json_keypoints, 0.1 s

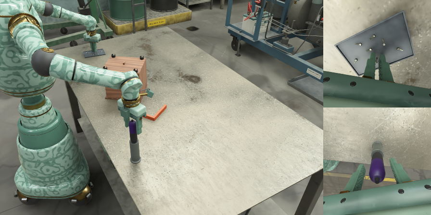R 325 -666 944, 0 0 -100, 34 -94 0, 56. L 489 443 780, -1 0 -100, -69 72 0, 9. Base. Camera 7 -1523 1711, 37 71 -59, 88 -47 -1
{"right": {"points": [325.3, -667.0, 1063.6, 311.9, -630.6, 943.8, 338.2, -702.4, 943.5]}, "left": {"points": [489.6, 443.6, 900.3, 478.9, 453.7, 780.4, 499.0, 432.8, 780.3]}, "base": [0.0, 0.0, 0.000]}

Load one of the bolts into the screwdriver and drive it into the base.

{"right": {"points": [325.5, -667.0, 1044.1, 312.4, -630.9, 924.2, 338.6, -702.7, 924.1]}, "left": {"points": [489.3, 443.6, 900.5, 478.6, 454.1, 780.5, 499.0, 432.9, 780.5]}}
